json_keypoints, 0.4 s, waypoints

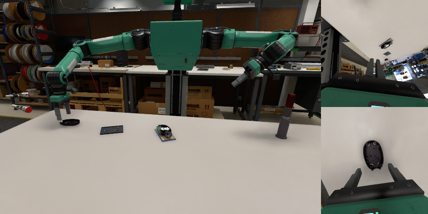R 507 -581 816, 0 0 -100, 99 14 0, 82. L 431 319 1008, 1 -71 -71, 86 -36 37, 7. Base. Camera 1291 103 1170, -93 -16 -33, -17 99 0
{"right": {"points": [507.3, -581.3, 935.5, 456.9, -588.3, 815.5, 557.7, -574.0, 815.5]}, "left": {"points": [429.9, 404.0, 1092.9, 442.0, 314.4, 1012.9, 419.1, 324.1, 1003.1]}, "base": [0.0, 0.0, 0.000]}

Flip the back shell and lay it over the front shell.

{"right": {"points": [507.9, -570.1, 896.4, 457.5, -577.2, 776.4, 558.2, -562.8, 776.4]}, "left": {"points": [430.0, 404.0, 1092.8, 442.8, 314.1, 1013.1, 418.5, 324.4, 1002.7]}, "base": [-0.1, 0.1, 0.000]}
